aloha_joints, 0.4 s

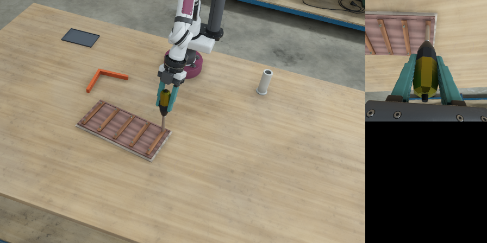R joints -11 17 116 -23 35 26, 407 51 924, 29 -7 -95, 22 98 0, 33. Camera 1196 291 1781, -65 -14 -75, -31 95 9
[-0.198, 0.303, 2.031, -0.397, 0.618, 0.451, 0.42]

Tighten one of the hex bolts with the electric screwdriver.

[-0.200, 0.312, 2.035, -0.403, 0.605, 0.466, 0.29]
